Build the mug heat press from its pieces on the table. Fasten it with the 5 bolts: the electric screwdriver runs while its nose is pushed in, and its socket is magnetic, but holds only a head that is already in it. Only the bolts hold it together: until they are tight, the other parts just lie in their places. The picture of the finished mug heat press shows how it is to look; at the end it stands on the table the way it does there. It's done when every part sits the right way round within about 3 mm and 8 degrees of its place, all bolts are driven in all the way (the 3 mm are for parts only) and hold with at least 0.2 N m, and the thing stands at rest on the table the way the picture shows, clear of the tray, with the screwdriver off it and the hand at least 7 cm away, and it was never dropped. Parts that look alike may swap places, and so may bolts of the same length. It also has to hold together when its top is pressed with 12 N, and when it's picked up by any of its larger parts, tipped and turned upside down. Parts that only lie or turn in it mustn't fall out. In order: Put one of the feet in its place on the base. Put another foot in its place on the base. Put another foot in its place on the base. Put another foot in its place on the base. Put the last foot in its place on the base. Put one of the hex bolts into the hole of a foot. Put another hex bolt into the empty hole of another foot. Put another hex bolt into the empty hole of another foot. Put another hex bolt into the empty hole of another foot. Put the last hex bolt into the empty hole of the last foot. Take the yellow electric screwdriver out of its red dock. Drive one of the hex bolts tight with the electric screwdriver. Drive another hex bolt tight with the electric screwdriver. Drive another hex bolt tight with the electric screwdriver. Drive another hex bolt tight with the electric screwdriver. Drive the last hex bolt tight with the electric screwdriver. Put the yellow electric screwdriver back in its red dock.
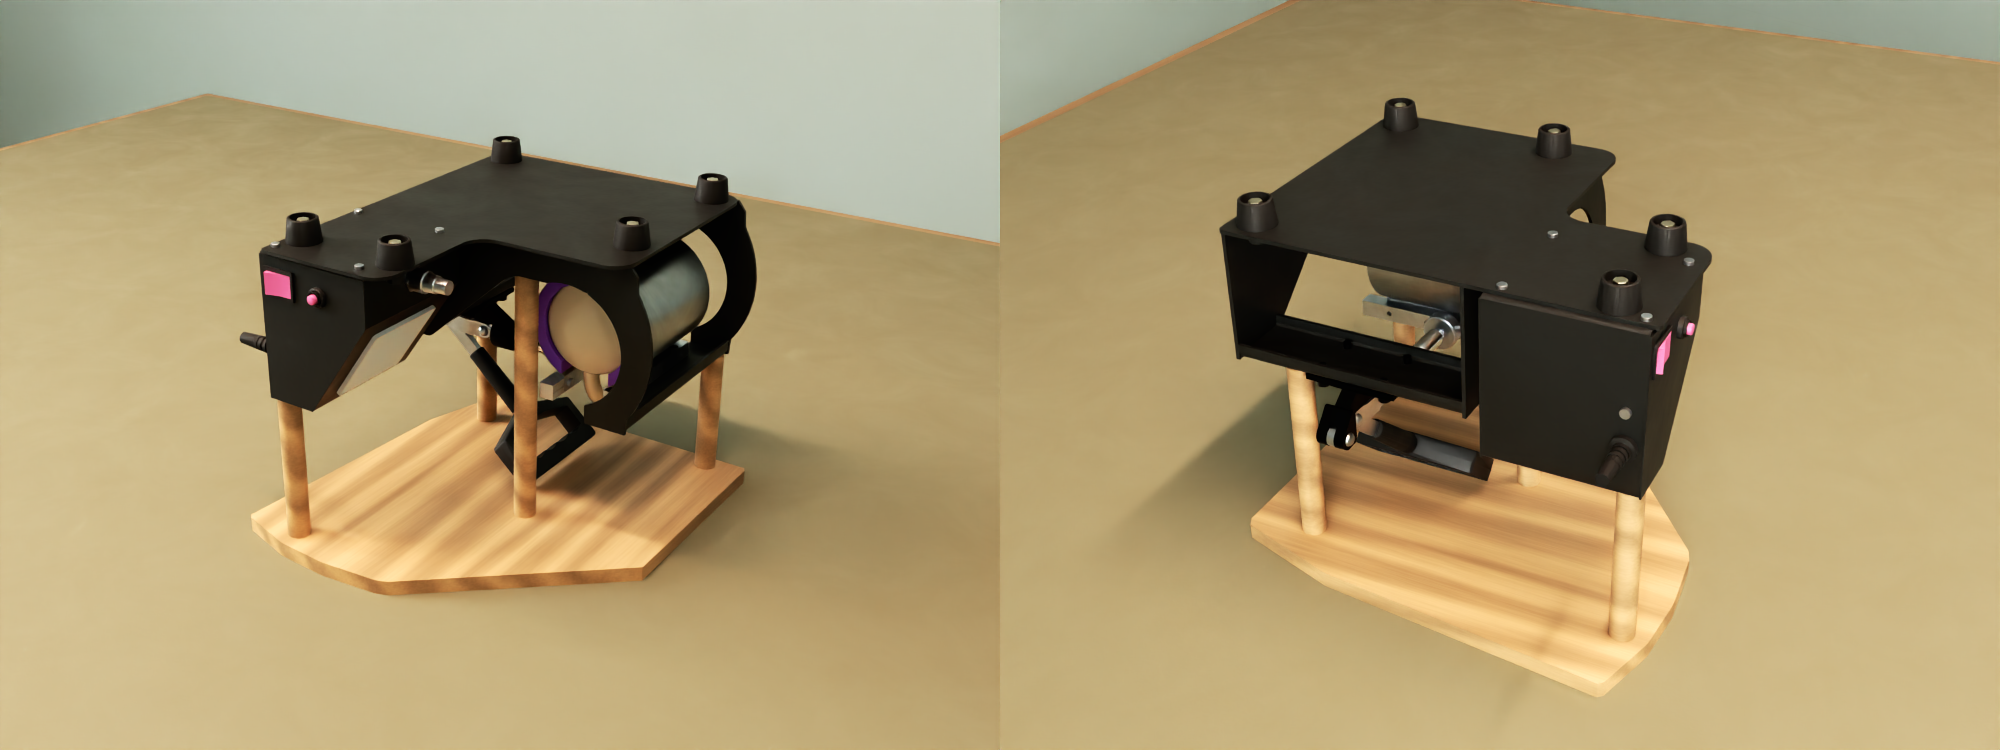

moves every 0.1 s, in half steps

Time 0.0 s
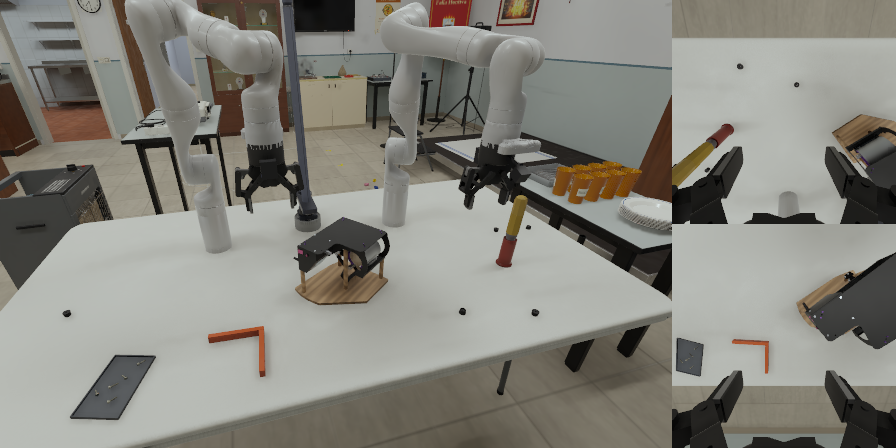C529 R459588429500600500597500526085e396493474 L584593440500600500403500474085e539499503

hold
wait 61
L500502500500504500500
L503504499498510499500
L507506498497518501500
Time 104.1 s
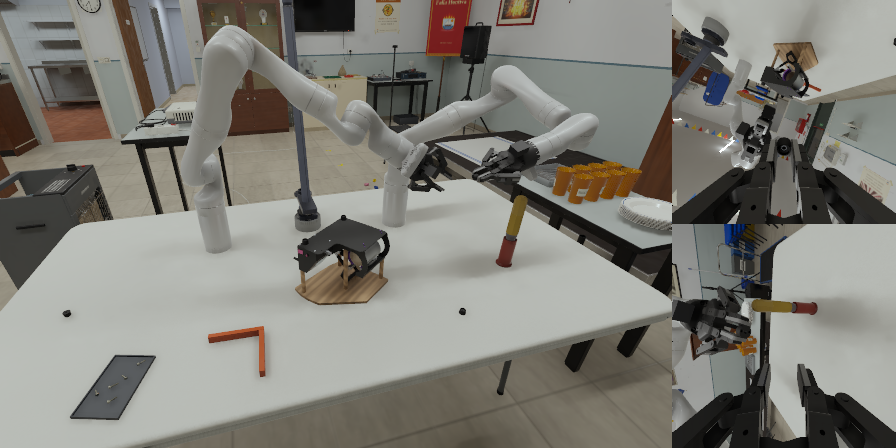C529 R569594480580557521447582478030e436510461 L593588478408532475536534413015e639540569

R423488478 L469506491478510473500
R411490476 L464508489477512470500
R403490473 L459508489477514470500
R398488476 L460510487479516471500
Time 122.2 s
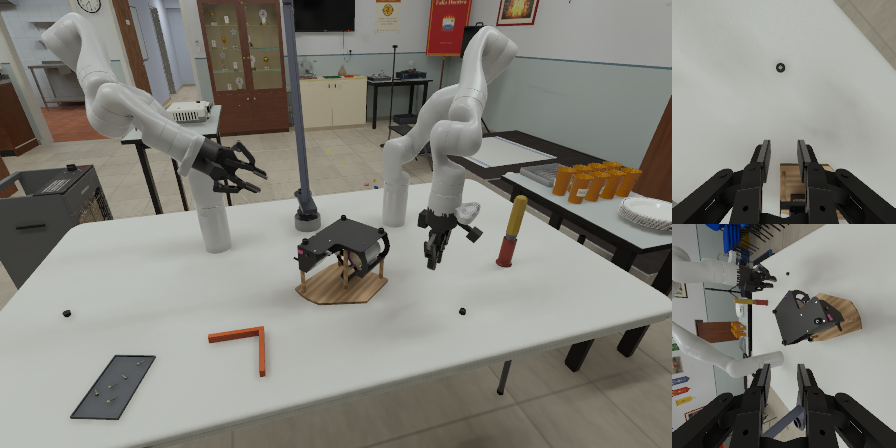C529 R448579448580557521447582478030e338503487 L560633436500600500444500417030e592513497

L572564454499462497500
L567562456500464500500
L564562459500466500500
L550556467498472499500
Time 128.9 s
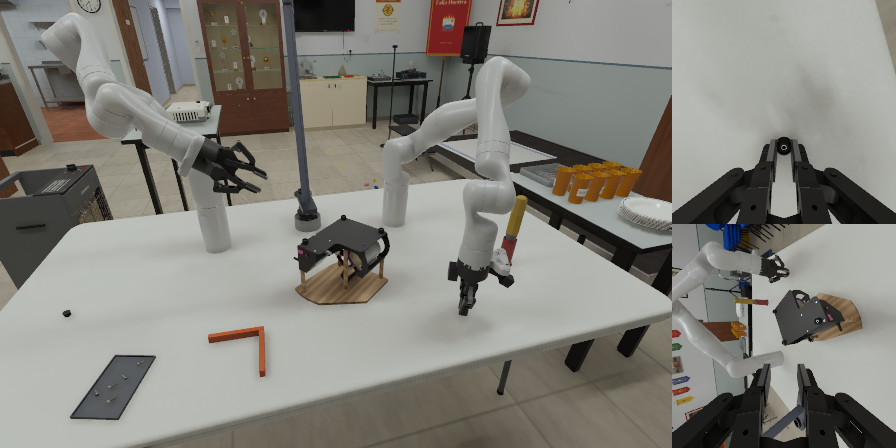C529 R448579448580556522448583479030e338504486 L577660424500600500474500403015e597528481

R531506492520498499500 L501474498
R549510488528496500500 L500460500499498502500
R566514483534496500500 L495446502497498508500
R579516482536496500500 L483436505492498516500
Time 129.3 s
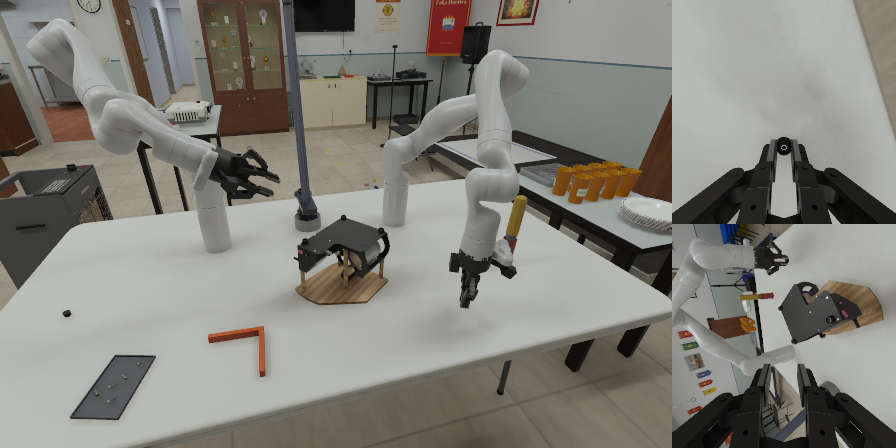C529 R458581445580550534449586493030e341508467 L577652424498600499475499403015e597524486

R589516479535494502500 L469428508489496526500
R594518477535494502500 L458424510486494533500
R596520475537494503500 L449422511484494537500
R597520478537492505500 L442420513484494539500
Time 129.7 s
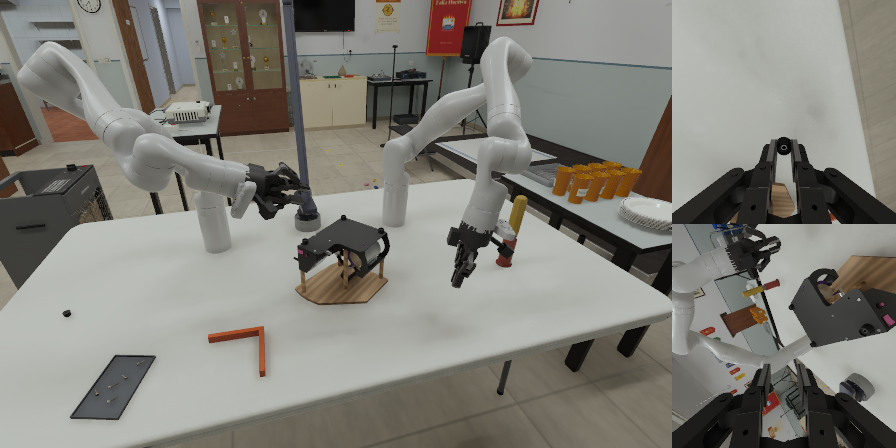C529 R477585440577540550447584515030e355520439 L569636426478597489480484403015e605518501

R597518480536492507500 L436420513484494539500
R594518481536492507500 L434418512484494539500
R590518480533490508500 L431418513486494539500
R588516481531490507500 L431418513486496539500
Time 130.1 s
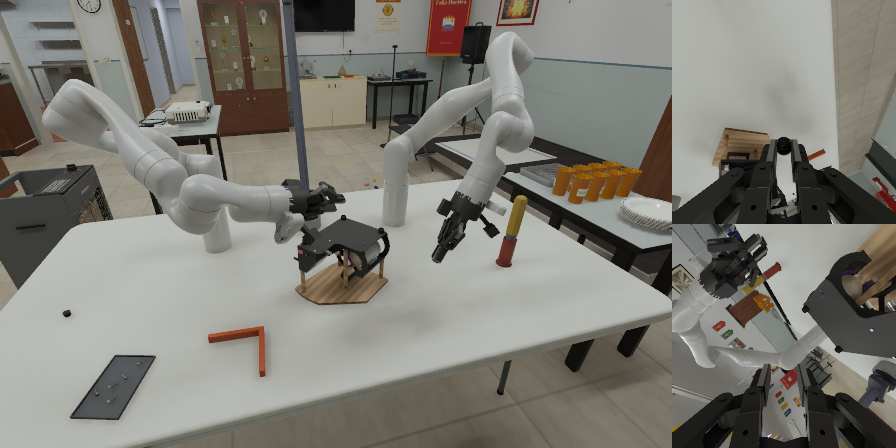C529 R497589436571529565441575531030e377535420 L555619429455586476491469405015e614516516

R580514485527492508500 L431424513486496539500
R569514485521494506500 L435428515486496538500
R553510489514496503500e556550476 L442434513488496534500
R534510493 L451444512490498528500
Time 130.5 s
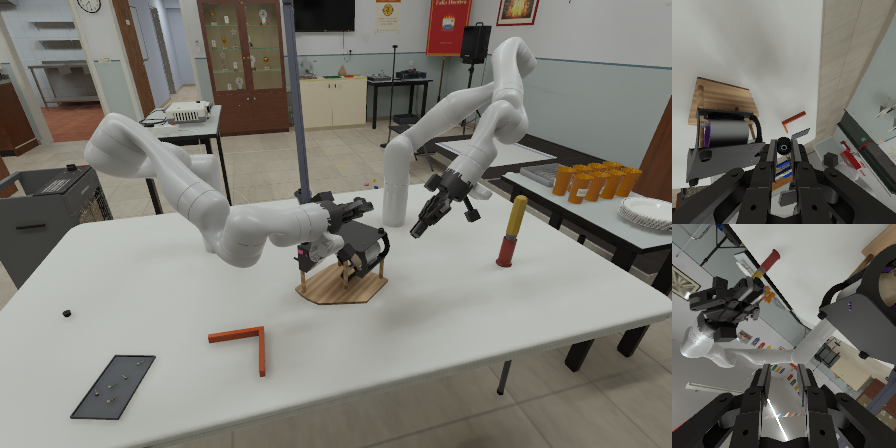C529 R511592433566521573436566539030e395548412 L542603432437570467502459409015e622520526

R518504496 L462456510495498519500
L475470506
R501500498 L485482501
hold
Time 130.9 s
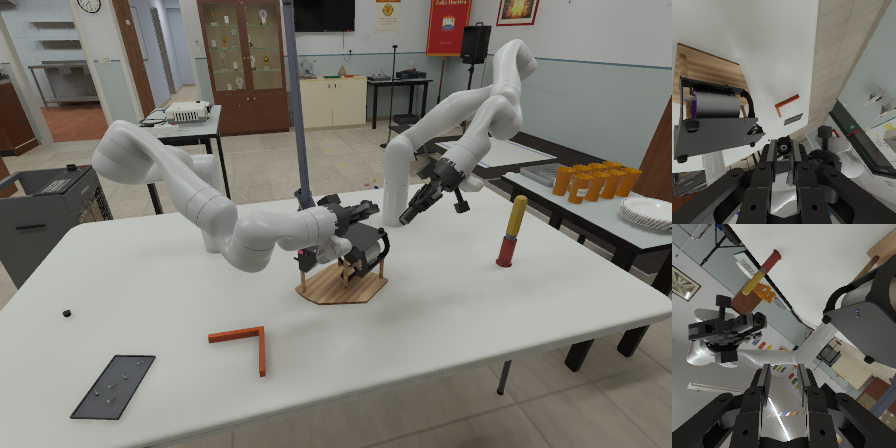C529 R514593433566520573436566540030e397550411 L536596433431564465507458410015e624521529

hold
hold
hold
hold
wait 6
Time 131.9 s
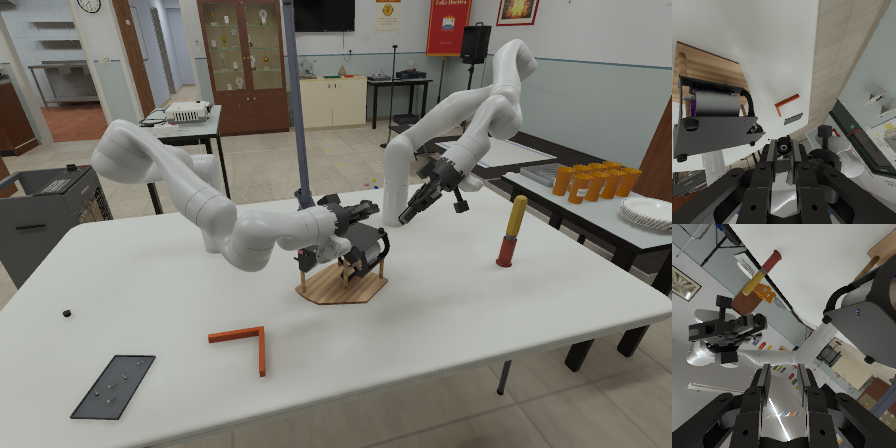C529 R514593433566520572436566540030e396550411 L535596433431564465507458410015e624521529

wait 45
R496500499498500499500 L498500499498502499500
R485504499495502502500 L497500501496506494500
R471508498490504503500 L495500502493510489500
R448514498483506505500 L490502503492514482500
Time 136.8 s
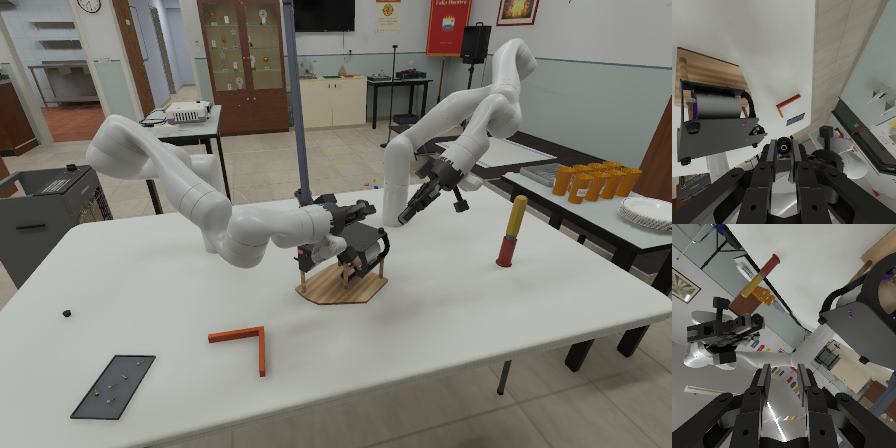C529 R511593432567523571436567538030e393547412 L535596434432565466502455411015e623520528

R427520497476506506500 L488504504489518477500
R409520492474506508500 L485506505489522472500
R398524493474506507500 L485508507489522472500
R389526494474506507500 L482508508489524472500
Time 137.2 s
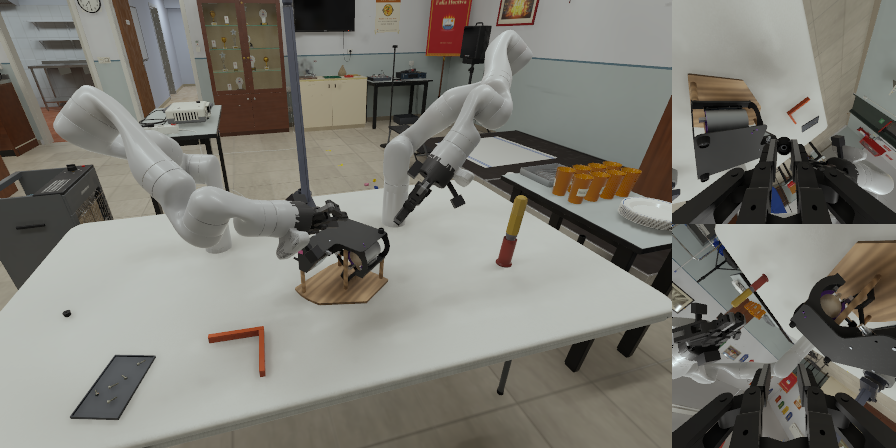C529 R493598431569538562435570529030e378534420 L532598435440574470480450416015e616514525

R386526497476506508500e417444559 L482508508488524474500
R387530495475506510500 L483508506490526475500
R389530494475504510500 L483508506490526475500
R391528496473504509500 L483508506492528476500
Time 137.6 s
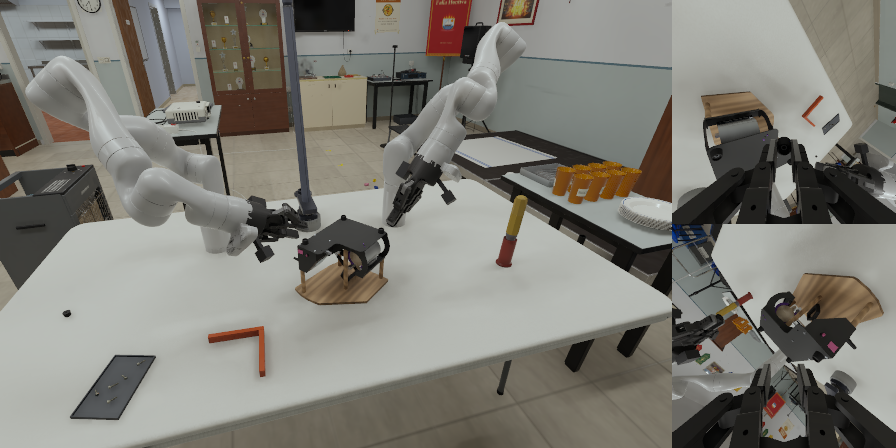C529 R469604430569553550432570519030e362523433 L528600436449582474456449426015e608510521

R390528498473504509500 L480508508492528476500
R391528496475504510500e447460574 L482510508494528475500
R391528494476502513500 L482508508494528476500
R390528492474502512500 L483508506494528476500
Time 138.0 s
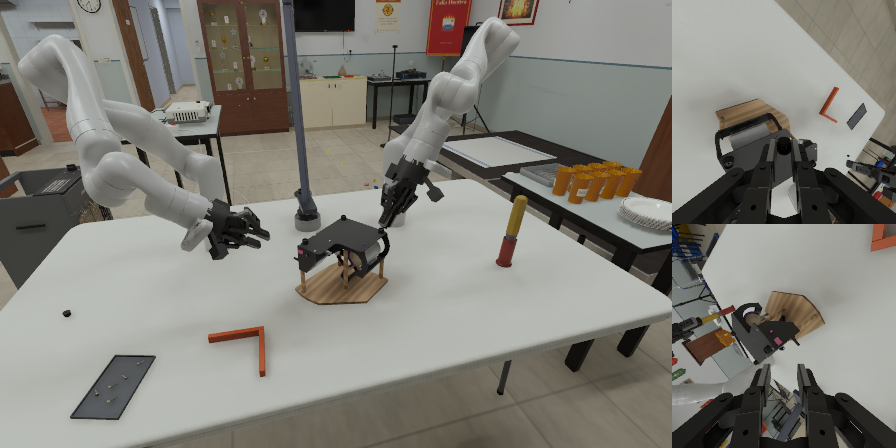C529 R446610429566566537427568509030e350514449 L524601438459589479433455440015e601507516

R389528494474502512500 L482510508496528477500
R389530494474502512500e465474572 L481510506497530478500
R394528493476502513500 L482510504497530478500
R394528493476502513500 L481510506499530478500
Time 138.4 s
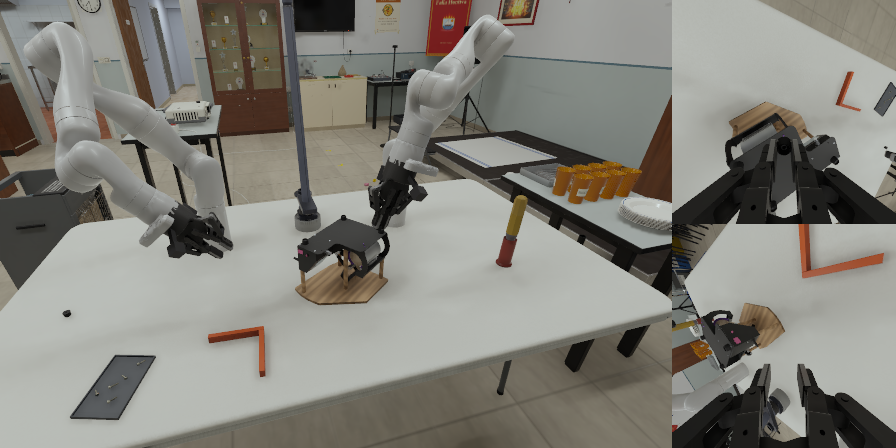C529 R423616428561576523422563498030e343508465 L521604439470594485416466458015e594506509

R392528493476502513500 L482510508499530478500
R391530494476502513500 L484512509499532478500
R393530497476502515500 L483514506501532481500
R393532497476502515500 L483514506501532481500
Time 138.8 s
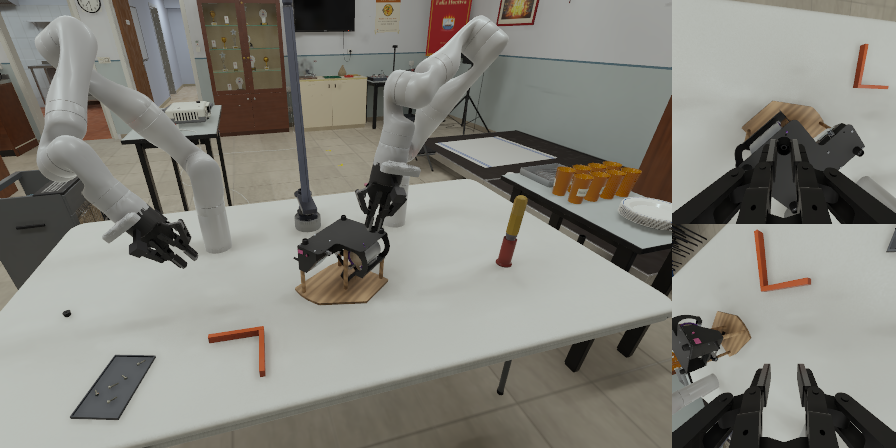C529 R400622427554584507417554488030e339505479 L517606441481598490404479479015e587507501

R391532494476502515500e475498557 L485514507502532482500
R391530494477502515500 L483514505504532482500
R393528495477502515500 L484516503505530481500
R395530496477502515500 L486518503504530482500
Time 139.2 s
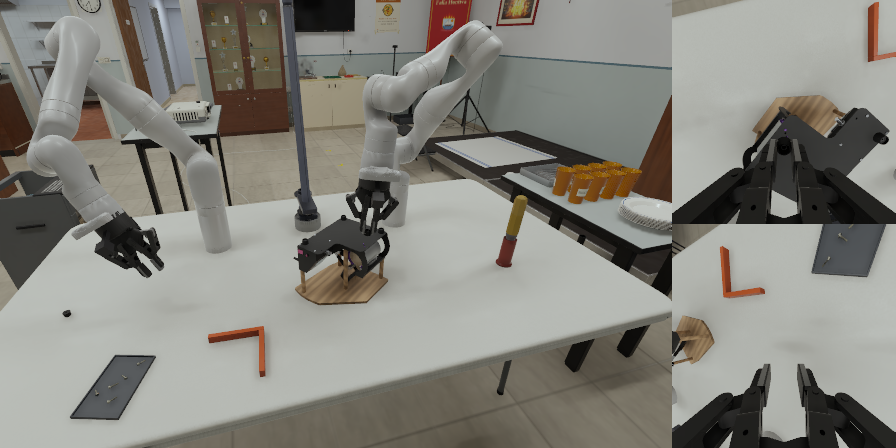C529 R377629426545589492412543481030e334505491 L514609442492600496400492502015e580510492

R395532496477502515500 L490518505505528485500
R394530498477502517500 L495518502504520489500
R392530499479502518500 L497518501503512492500
R392532499479502518500 L499516497
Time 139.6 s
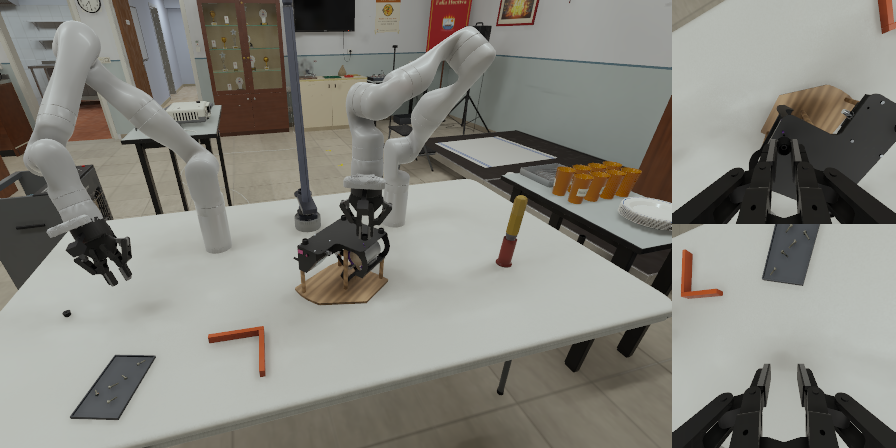C529 R355635425534591477407529476030e328507500 L513613443501600499401501517015e575513486

R391534496479502518500 L500514500
R391534494479502518500 L500508500
R393532495479502518500 L498504499
R400532495479502518500 L500502500
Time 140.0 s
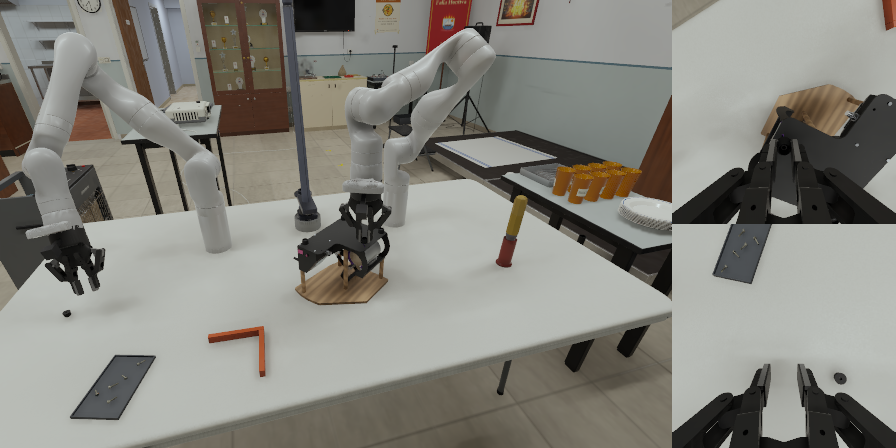C529 R332642424523590462405514473030e319514509 L512615442501600499402501518015e575514485

R408534494481502517500
R426538499486502514500
R446536502490502511500
R474530501
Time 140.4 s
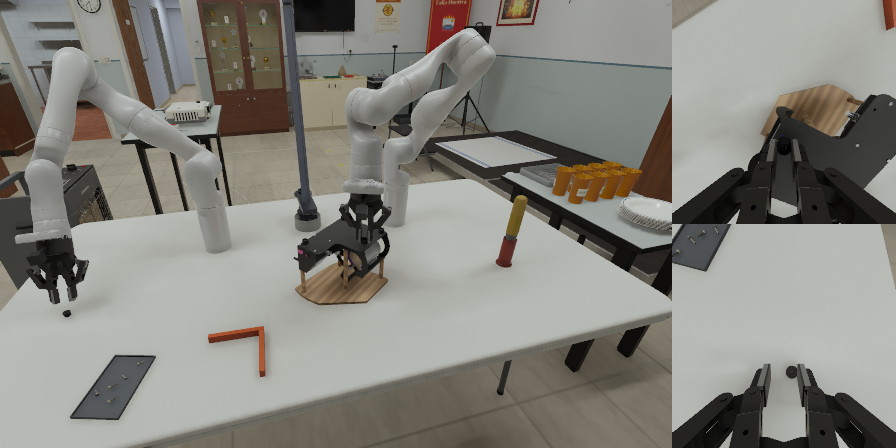C529 R316650424514587453404501473030e311523516 L512615442501600499402501518015e575514485

R492522499
R501512498
hold
hold
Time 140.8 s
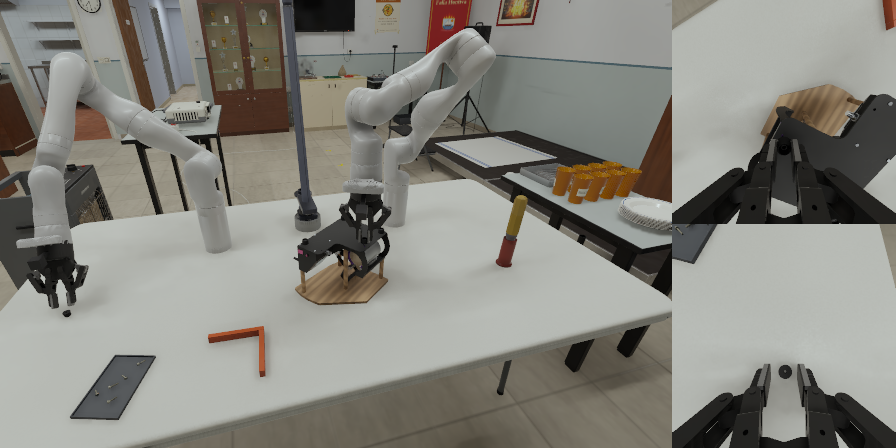C529 R315653424513587452404500474030e310525515 L512615442501600499402501518015e575514485

hold
hold
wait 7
L500502500
L500506500
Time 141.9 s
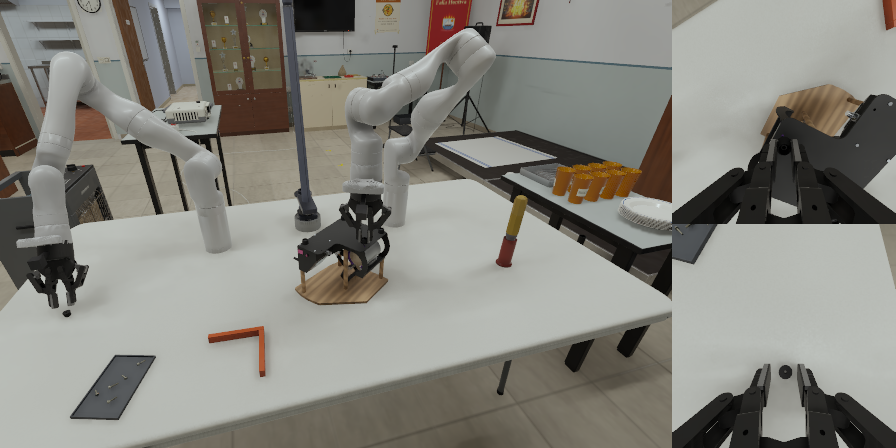C529 R315653424513587452404500474030e310525515 L512615442501600499402501518015e575514485

L501508503
L501508503
hold
hold
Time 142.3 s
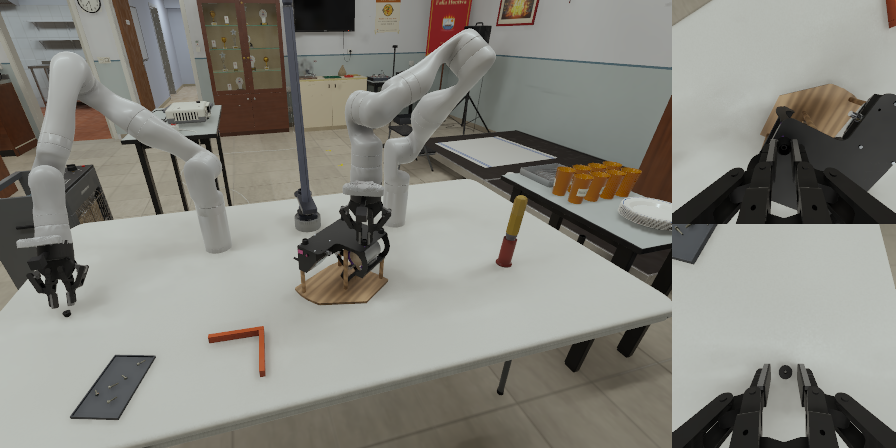C529 R315653424513587452404500474030e310525515 L513617443501600499402501518015e575514484

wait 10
L500502500
L500504500
L500506500
hold
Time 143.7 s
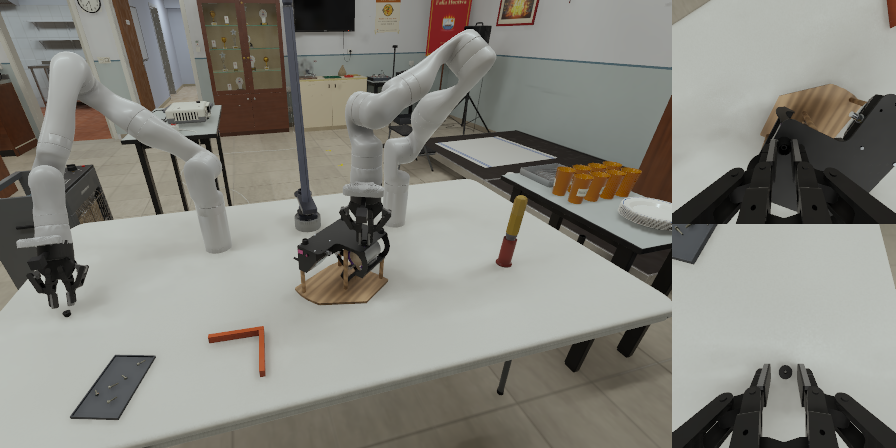C529 R315653424513587452404500474030e310525515 L513617443501600499402501518015e575515484

L500504500
L500504500
L500504500
hold
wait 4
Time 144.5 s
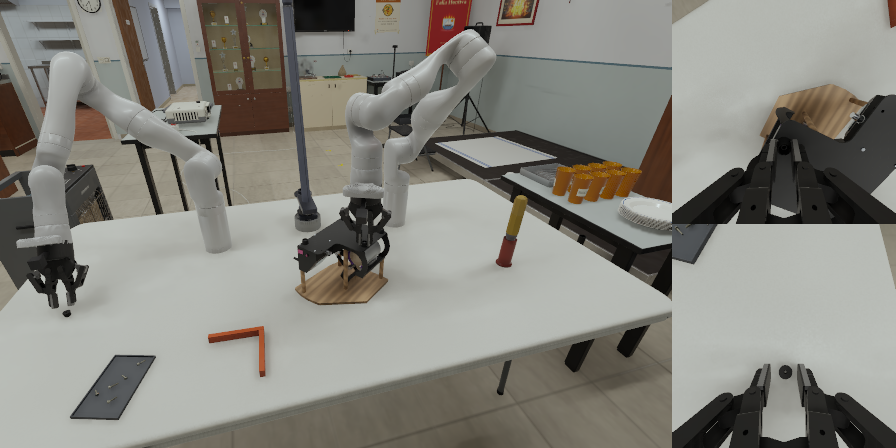C529 R315653424513587452404500474030e310525515 L513618443501600499402501518015e575515484

Le490488509
hold
hold
hold
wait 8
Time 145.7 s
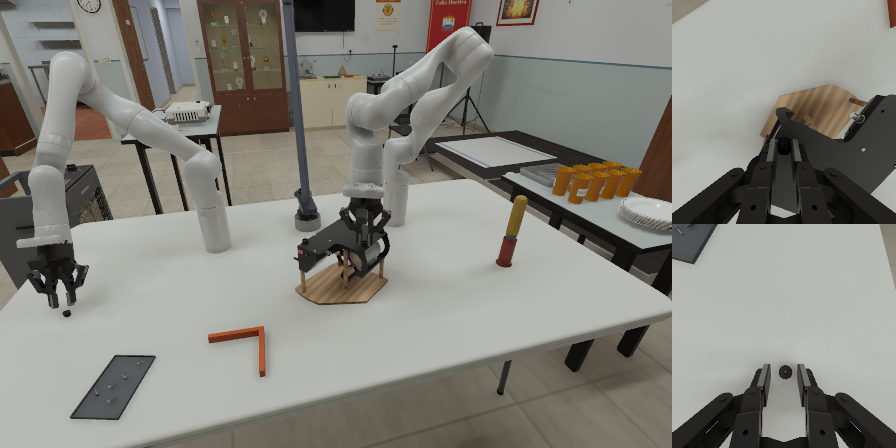C529 R315653424513587452404500474030e310525515 L513618443501600499402501518015e574513485

L500500500500500500515
hold
hold
hold
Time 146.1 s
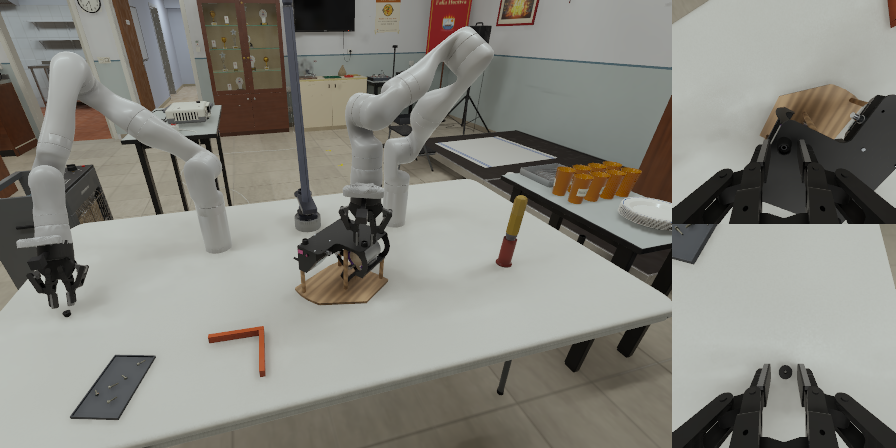C529 R315653424513587452404500474030e310525515 L513618443501600499402501518030e574513485

hold
hold
hold
hold
hold
hold
Le494494506
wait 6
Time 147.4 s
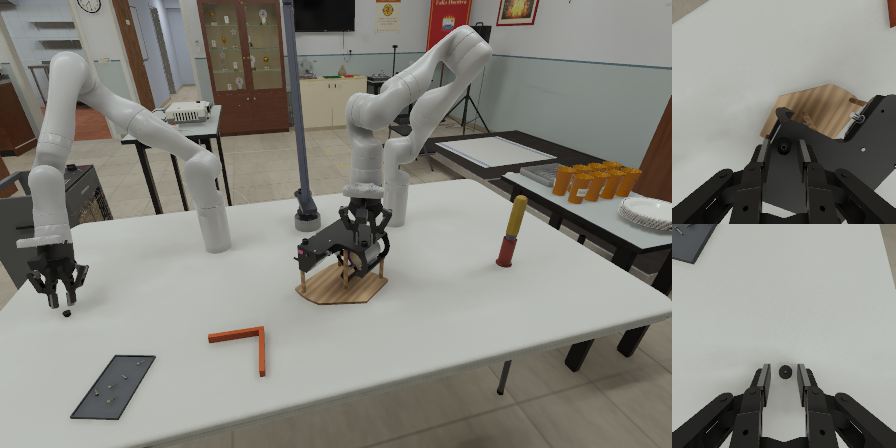C529 R315653424513587452404500474030e310525515 L513618443501600499402501518030e573512486

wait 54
R500502500
R501508498
R501514496
R499518496500498500500
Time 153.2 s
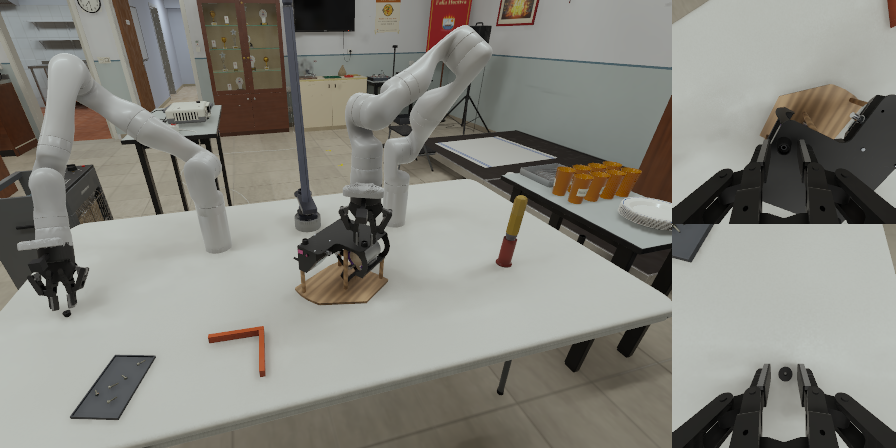C529 R315655423513587452404500473030e309526514 L513618443501600499402501518030e573512486

R499520497
R499518497500498500500
R499514497
R498510499
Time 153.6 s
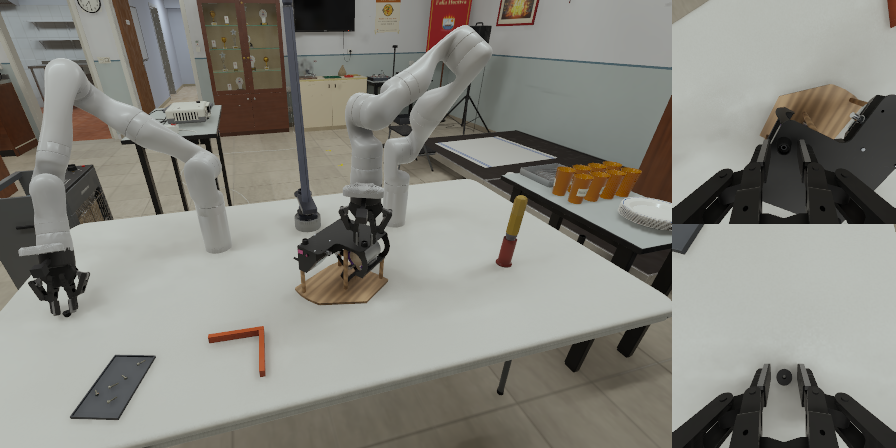C529 R315658423514587452404500472030e306529512 L513618443501600499402501518030e573512486

R500508500499500502470
hold
hold
hold
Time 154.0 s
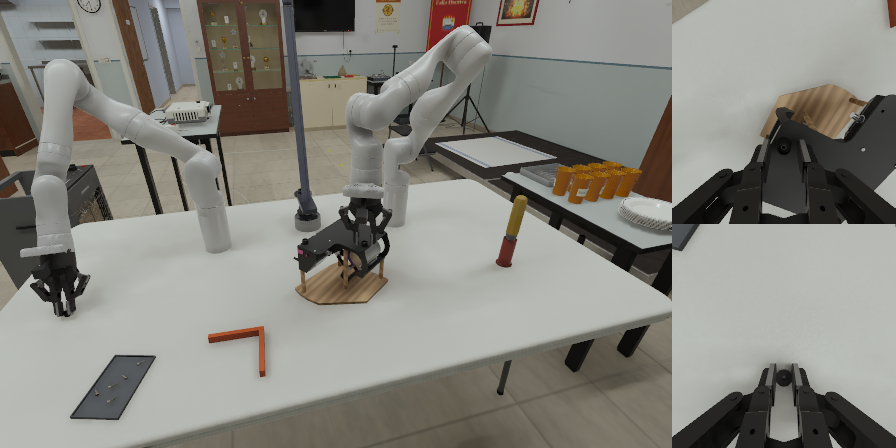C529 R315659423513587452404499472017e306529512 L513618443501600499402501518030e573512486

hold
hold
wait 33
R500494500 L500494500
R500488500 L500486500
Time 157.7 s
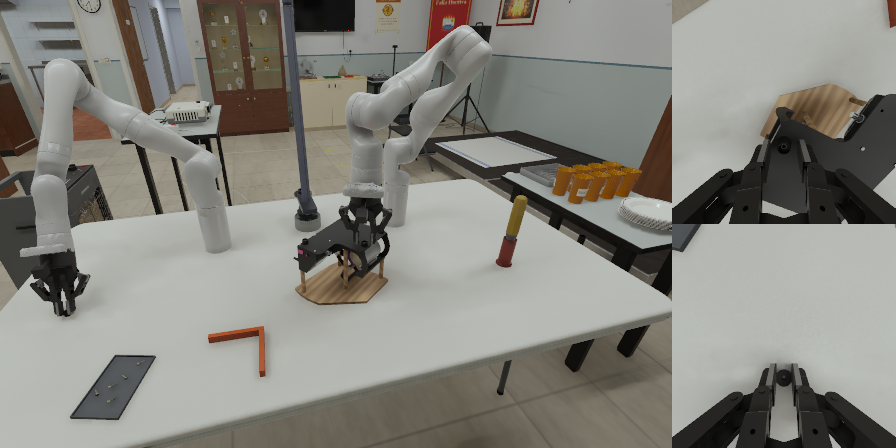C529 R315658423513587452404499472016e306529512 L513617443501600499402501518030e573512486

R500476500 L500472500
R500466500501498498500 L500460500499500502500
R506454500503500491500 L491450497494498506500
R515448499506502483500e510492525 L478444490486496510500
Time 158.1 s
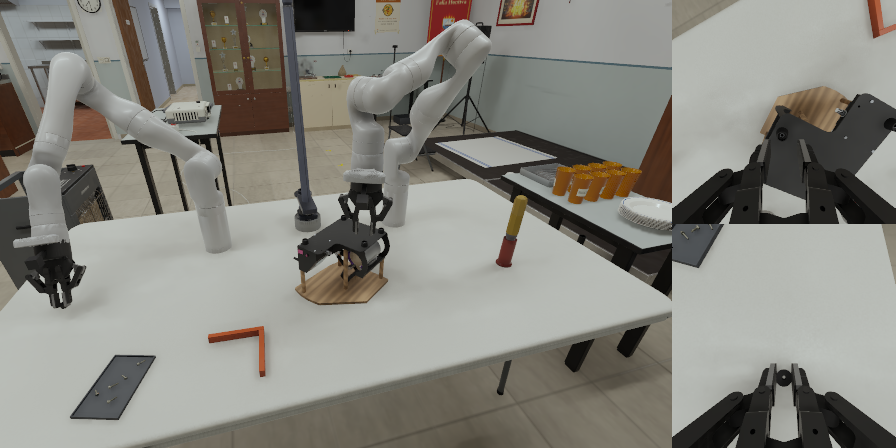C529 R316650423517587453404504473016e309525515 L511608442498600496401499517030e574509490

R534448493510502474500 L463442480479494516500
R548450490514502469500 L451442471474492518500
R566452488517500466500 L441446464473490522500
R572454488517500466500 L432448460473492522500
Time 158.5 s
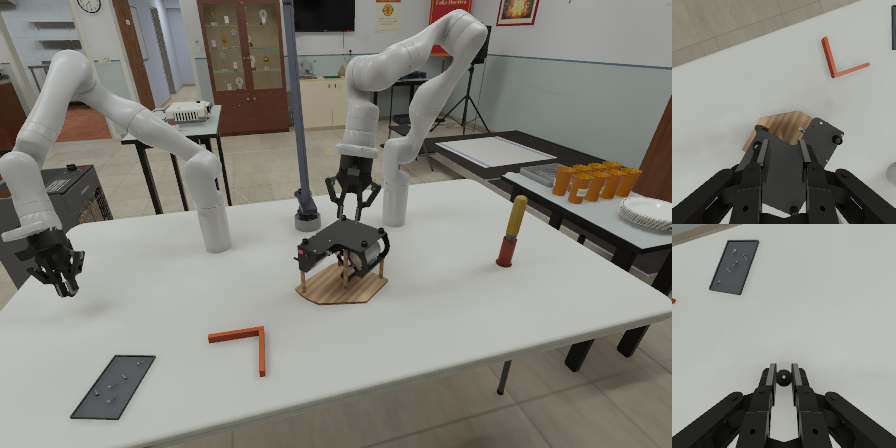C529 R327640421535585461407527475016e311524515 L500597436485596477401488512030e574503500

R574458489519502464500 L430452459473492522500
R574462489519502464500 L425452460472492524500
R577464488521500467500 L425454462471492526500
R578466486521500467500 L425456460471494526500
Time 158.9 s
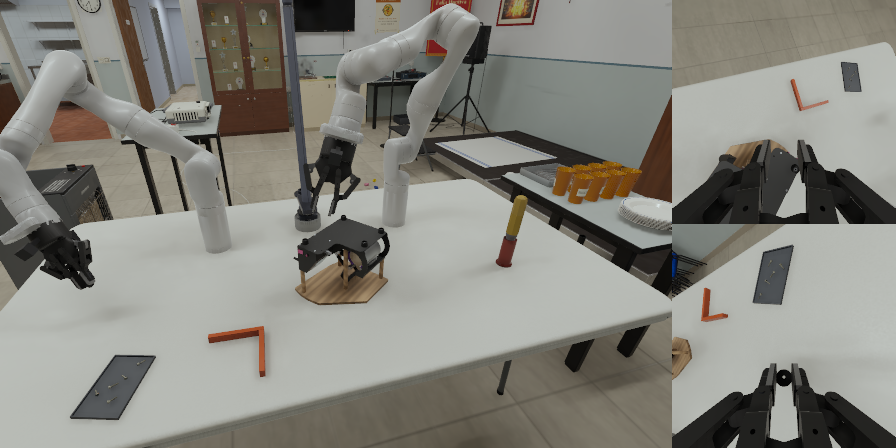C529 R342631419554580472416551483016e310524507 L485587427472586458404473510030e570500505

R580466485522500468500 L425456460472494524500
R579468486524500468500 L428456457472492524500
R579466488524498468500 L430460458474494525500
R574466489524498470500 L434468459476494525500
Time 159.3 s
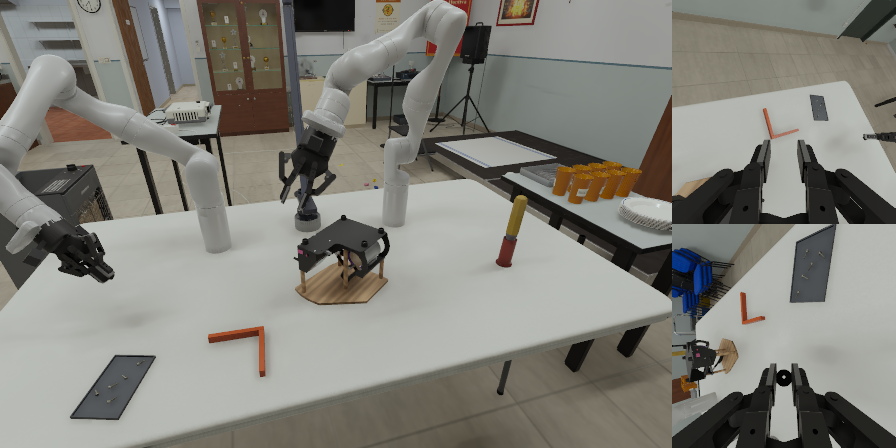C529 R358624416570569485429570493016e309526496 L470578418461571442409460511030e563497508

R577468488525498471500 L442474462480496520500
R579468486525498471500 L445480469484498515500
R579470486527498472500e490532441 L465494474490498509500
R577470488527496474500 L478506484
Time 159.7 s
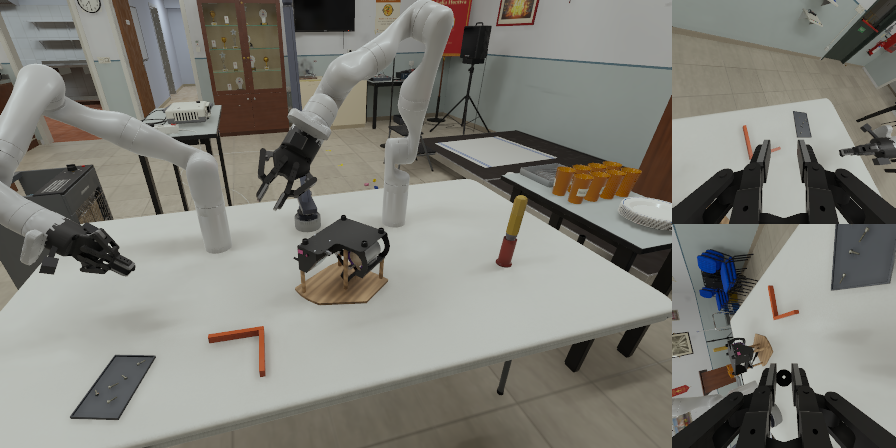C529 R375617413583556498445583507016e308530484 L460575412456562435413452513030e555496508

R579468488529494474500 L491508490497500501500
R579466486529494474500
R581468489529494474500
R581468489528494476500
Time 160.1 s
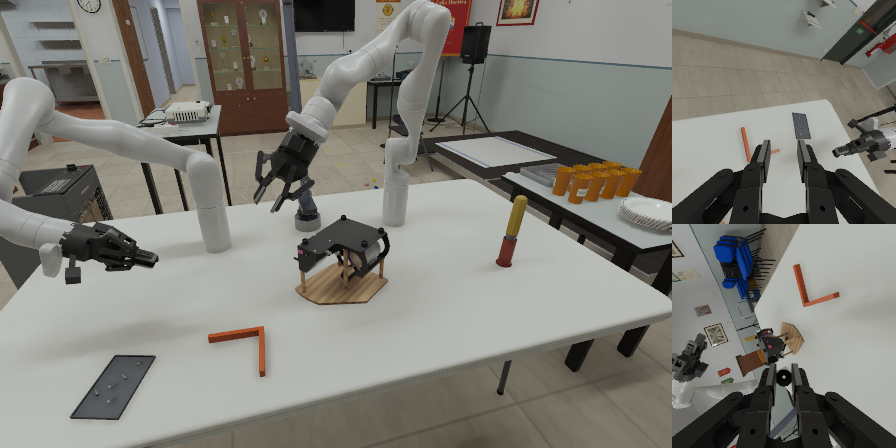C529 R392610411591539512459588523016e309537469 L459576411456561435413452514030e553496508

R580468491530492477500
R578468490530492477500 L501502498
R579470488530490477500e515548429
R579470486529490479500
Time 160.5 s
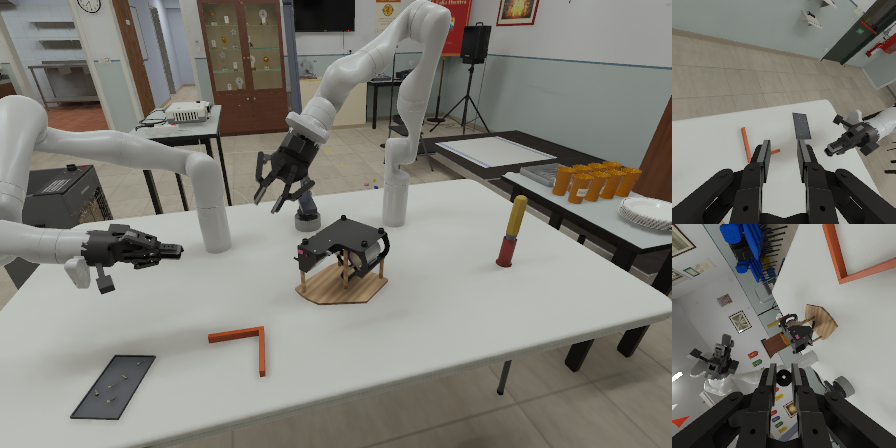C529 R408604409595520525471587540016e312545455 L460576411456561435413452514030e553496508

R582468485531488479500
R583466488530486481500
R583466488530486481500
R583466488530486481500e543552428
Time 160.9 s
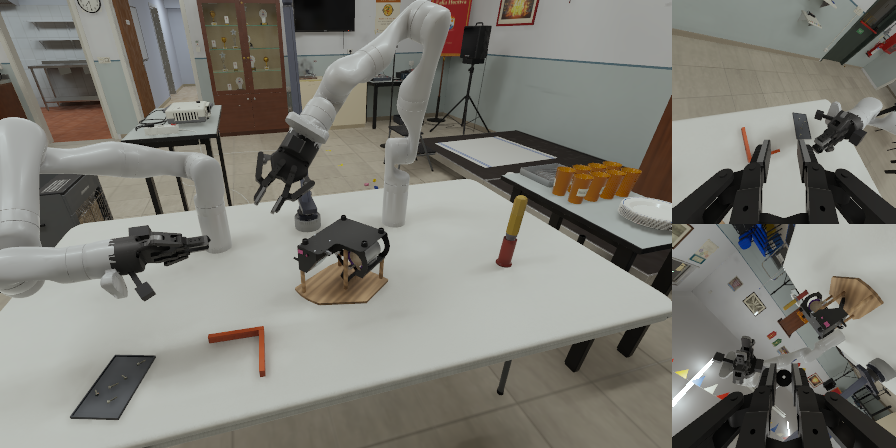C529 R426596406593500537477580556016e320554439 L460576411456561435413452514030e553496508

R581466487530484481500
R583468490528484482500
R580470491527484484500
R576470489527482484500
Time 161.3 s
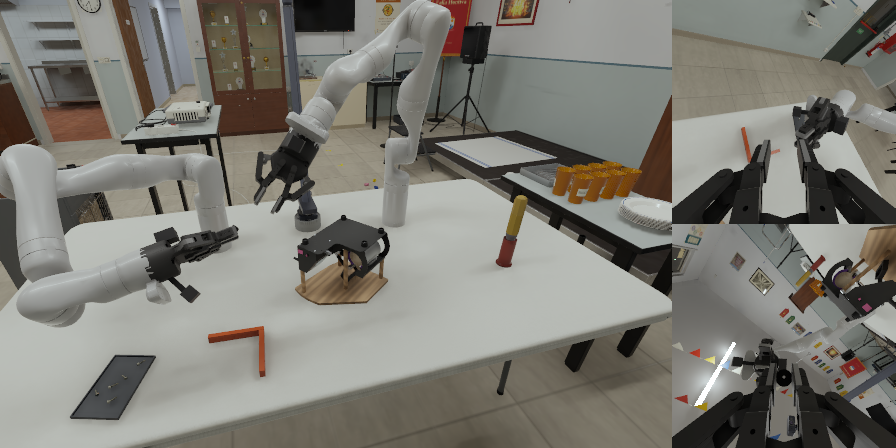C529 R443590404587481546478569569016e332564424 L460576411456561435413452514030e553496507

R565472490522484487500
R556474493516490491500
R538480495510496495500
R527488497
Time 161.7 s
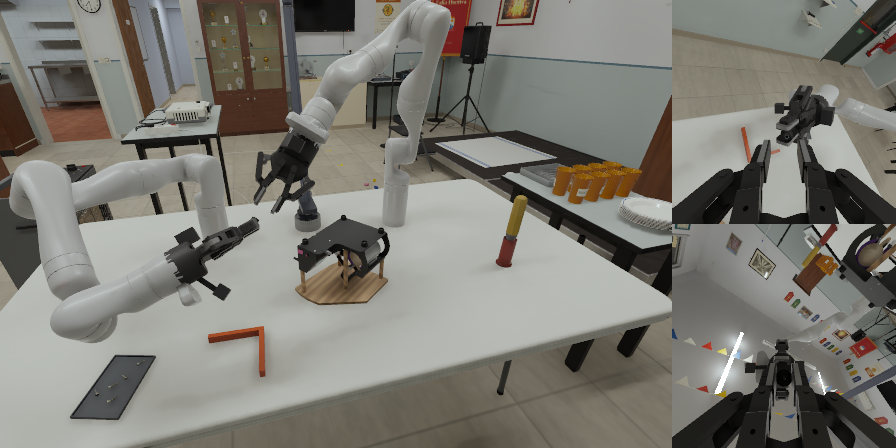C529 R454585402582471550477563574016e343570416 L460576411456561435413452514030e553496507

R513494498
hold
hold
hold
hold
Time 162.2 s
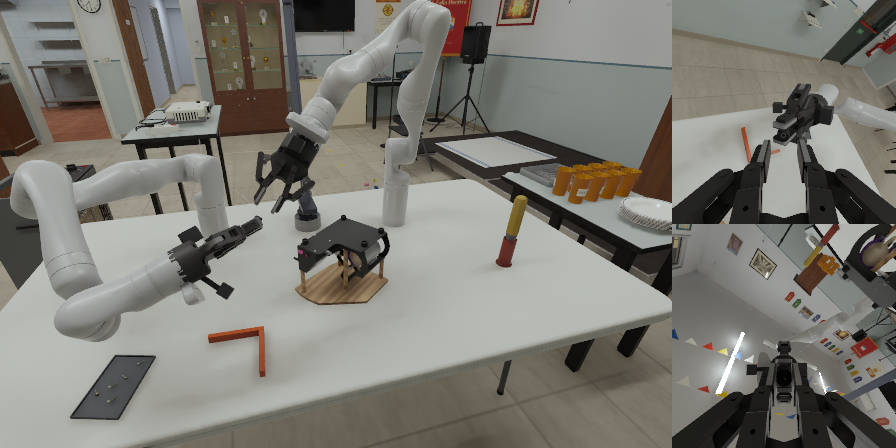C529 R455584402582471550477563574016e344570415 L460576411456561435413452514030e553496508

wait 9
L499502497
L496504494
L493510491
L491512488
